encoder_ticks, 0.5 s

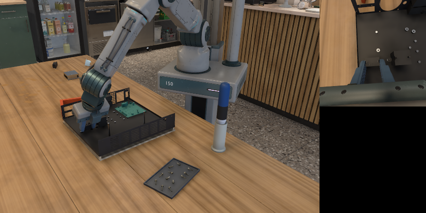R joints 1 54 -18 91 -19 46 121, 555 -223 800, -23 -43 -87, -88 48 -1, 30. Torso joints 505. Base. Camera 1267 364 1304, -83 -36 -43, -40 92 0
2057,2666,1844,3084,1831,2575,3423,30,505,0,0,2048

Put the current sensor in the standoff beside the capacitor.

2061,2672,1846,3083,1833,2569,3421,0,505,0,0,2048
